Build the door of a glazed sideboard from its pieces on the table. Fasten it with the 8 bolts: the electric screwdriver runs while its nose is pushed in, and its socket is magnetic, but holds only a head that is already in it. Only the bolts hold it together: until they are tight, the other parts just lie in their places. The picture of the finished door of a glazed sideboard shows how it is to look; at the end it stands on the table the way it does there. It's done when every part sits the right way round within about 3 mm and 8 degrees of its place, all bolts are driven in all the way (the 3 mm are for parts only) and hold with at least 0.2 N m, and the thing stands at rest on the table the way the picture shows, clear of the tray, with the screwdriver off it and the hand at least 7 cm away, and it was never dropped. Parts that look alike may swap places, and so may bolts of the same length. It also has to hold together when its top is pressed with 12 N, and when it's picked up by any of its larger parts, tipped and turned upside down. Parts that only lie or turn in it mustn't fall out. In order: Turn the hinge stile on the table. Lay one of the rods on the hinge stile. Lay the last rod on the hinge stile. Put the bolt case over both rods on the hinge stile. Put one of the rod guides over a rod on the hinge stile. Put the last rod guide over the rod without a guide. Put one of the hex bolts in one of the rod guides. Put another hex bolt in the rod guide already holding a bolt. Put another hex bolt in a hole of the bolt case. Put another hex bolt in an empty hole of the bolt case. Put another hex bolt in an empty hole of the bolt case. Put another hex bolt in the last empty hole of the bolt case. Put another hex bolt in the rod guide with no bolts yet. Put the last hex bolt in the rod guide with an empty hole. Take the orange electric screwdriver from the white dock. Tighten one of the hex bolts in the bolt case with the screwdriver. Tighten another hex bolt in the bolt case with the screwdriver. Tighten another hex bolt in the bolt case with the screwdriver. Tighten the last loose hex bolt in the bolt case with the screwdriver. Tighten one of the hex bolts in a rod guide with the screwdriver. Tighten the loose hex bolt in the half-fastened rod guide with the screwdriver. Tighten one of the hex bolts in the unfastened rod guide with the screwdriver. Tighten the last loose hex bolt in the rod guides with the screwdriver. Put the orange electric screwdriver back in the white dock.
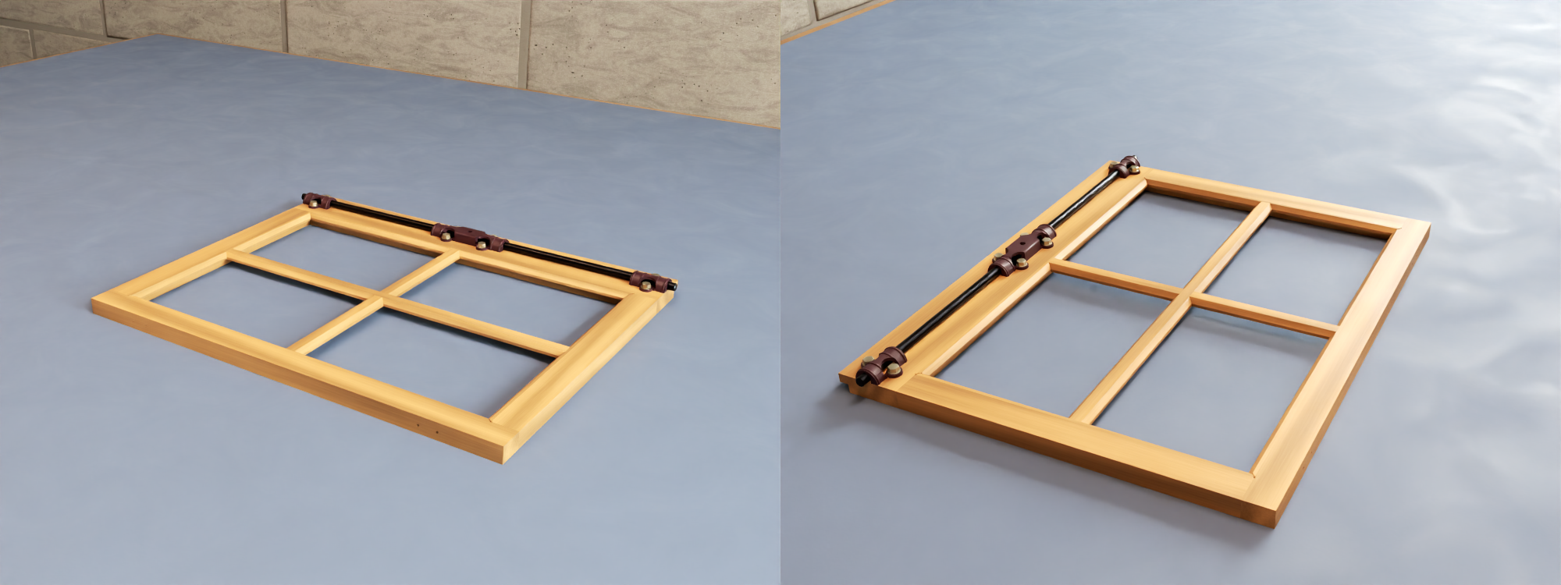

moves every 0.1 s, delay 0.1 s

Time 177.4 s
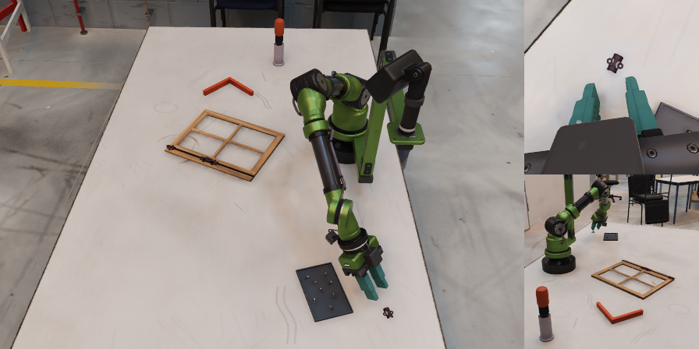C544 R563750410543582462434500425033e524667499

hold
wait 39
R500499500500499501500
R501499500499496503500
R501498500499492507500
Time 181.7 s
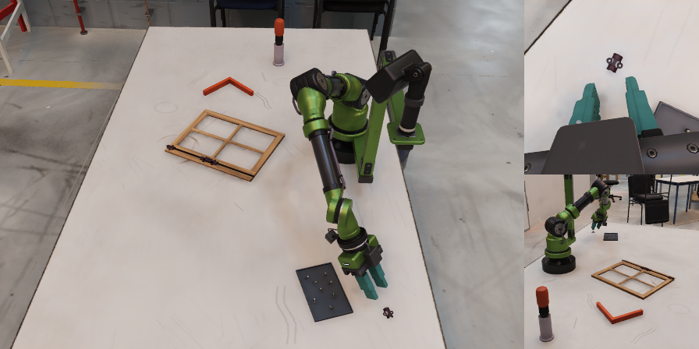C544 R563750410543582462435499424033e525667499

R501498499498485512500
R503498498497478516500e509503492
R503500497496473519500e505509491
R503501496495471519500e502513490
